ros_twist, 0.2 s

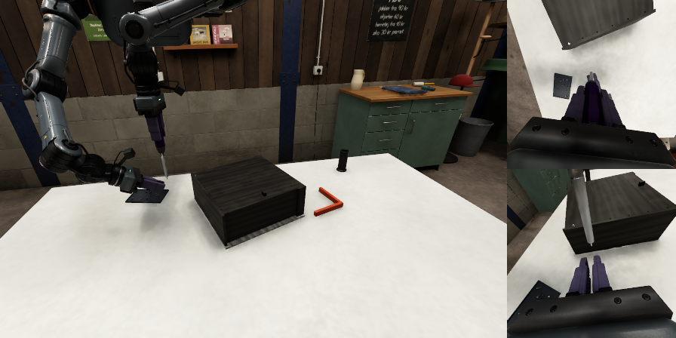R 417 -38 142, -16 83 -54, 98 20 3, 11. L 417 -9 325, 0 0 -100, 95 -30 0, 27. Base. Camera 1208 74 581, -85 24 -46, 28 96 -2

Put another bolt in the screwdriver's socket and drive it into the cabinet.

right_twist: {linear: {x: -0.053, y: -0.045, z: -0.030}, angular: {x: -0.09, y: -0.65, z: 0.31}}
right_gripper: {position: 0.011}
left_twist: {linear: {x: -0.013, y: 0.092, z: 0.004}, angular: {x: 0.00, y: 0.00, z: 0.00}}
left_gripper: {position: 0.000}
cmd_vel: {linear: {x: 0.000, y: 0.000}, angular: {z: 0.00}}
